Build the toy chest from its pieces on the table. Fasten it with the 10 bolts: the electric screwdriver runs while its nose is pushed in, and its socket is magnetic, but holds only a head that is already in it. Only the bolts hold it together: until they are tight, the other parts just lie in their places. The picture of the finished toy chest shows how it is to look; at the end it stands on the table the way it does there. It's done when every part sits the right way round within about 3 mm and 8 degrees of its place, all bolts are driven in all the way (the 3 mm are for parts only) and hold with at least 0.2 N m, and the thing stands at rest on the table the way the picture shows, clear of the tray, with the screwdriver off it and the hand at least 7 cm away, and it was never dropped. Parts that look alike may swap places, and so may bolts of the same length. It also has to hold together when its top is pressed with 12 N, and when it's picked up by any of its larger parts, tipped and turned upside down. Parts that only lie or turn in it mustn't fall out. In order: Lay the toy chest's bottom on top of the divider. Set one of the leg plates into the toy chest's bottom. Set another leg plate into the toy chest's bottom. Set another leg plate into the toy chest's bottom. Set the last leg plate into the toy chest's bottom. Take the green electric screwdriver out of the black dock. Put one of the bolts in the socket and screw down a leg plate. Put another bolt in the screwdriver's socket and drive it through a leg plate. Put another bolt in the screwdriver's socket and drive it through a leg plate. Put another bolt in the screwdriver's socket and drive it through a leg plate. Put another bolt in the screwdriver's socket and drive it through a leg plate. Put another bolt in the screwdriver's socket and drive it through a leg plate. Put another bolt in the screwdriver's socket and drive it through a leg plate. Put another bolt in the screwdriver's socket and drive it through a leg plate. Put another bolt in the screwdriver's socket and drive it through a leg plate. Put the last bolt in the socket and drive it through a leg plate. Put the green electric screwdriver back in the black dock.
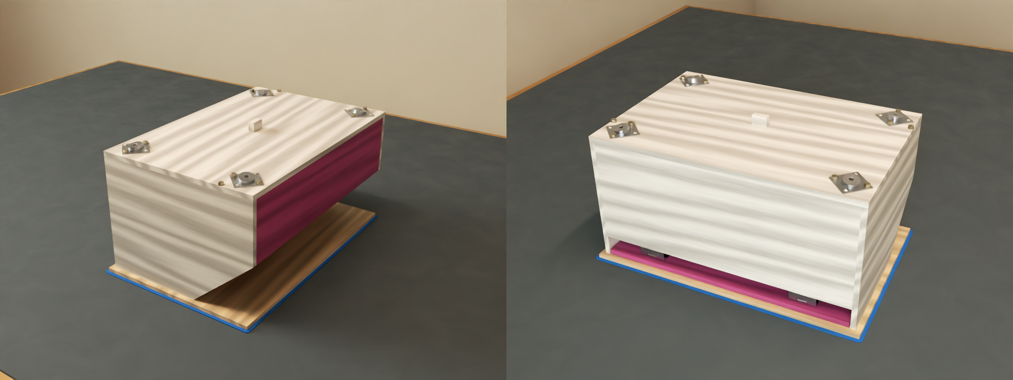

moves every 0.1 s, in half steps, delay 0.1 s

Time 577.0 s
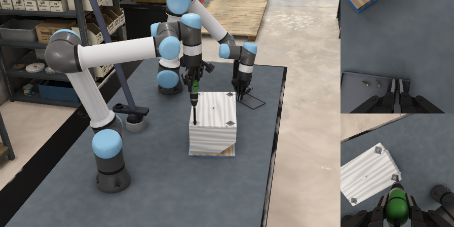C532 R515702619500600500439500420035 L583783734482598489430495572006

hold
hold
R498508501
L503502501503500497500
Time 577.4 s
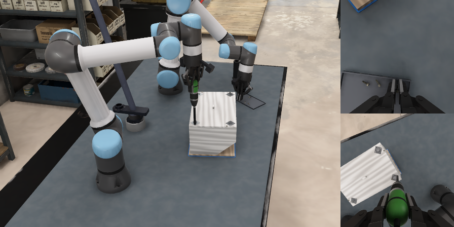C532 R515702620501600500439500420035 L583783734482598489430495572006

R500508500 L503502503506500493500
L502502504510500489500
R500508500 L502504504514500487500
L503504503515500484500
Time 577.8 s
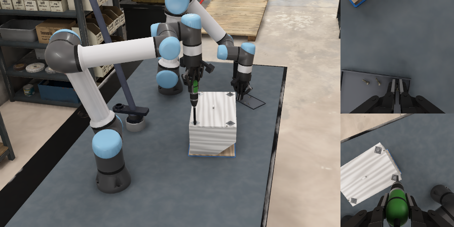C532 R515703619500600500439500420035 L583783734490599496430496571006

L504504503514500487500
R500508500 L503504503511500490500
R500510500
L500502500501500497500
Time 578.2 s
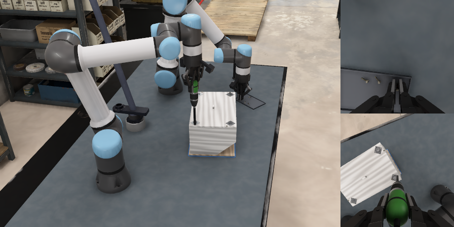C532 R515703619500600500440500420035 L584784735497600503430495571006

L497502499
hold
hold
hold
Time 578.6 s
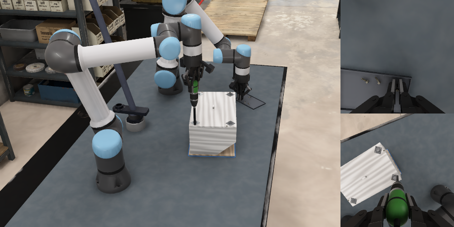C532 R515703619500600500439500420035 L584784734497600503430496571006

hold
hold
L499502498
hold
hold
L500502500500500500494
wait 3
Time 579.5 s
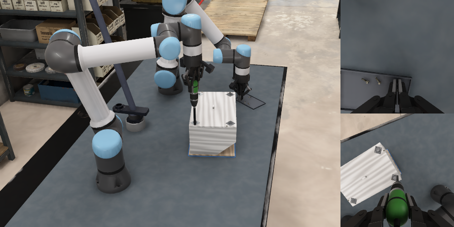C532 R515703619500600500439500420035 L584784734498600503430496571002

hold
hold
hold
hold
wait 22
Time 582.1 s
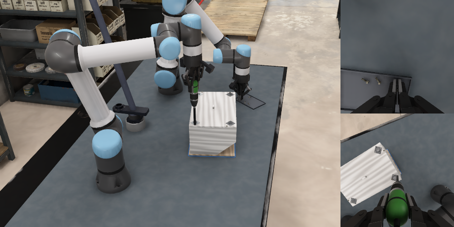C532 R515703619500600500439500420035 L584784734498600504430496571002

hold
hold
hold
hold
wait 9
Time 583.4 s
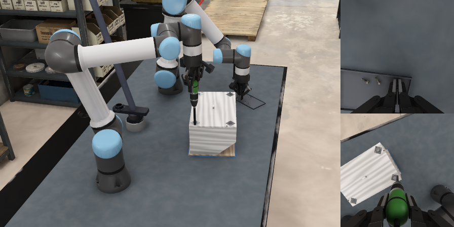C532 R515703619500600500439500420035 L584784734498600504430496571002

hold
hold
R498506501 L500500500500498500500
R500502500 L497492499499494503500
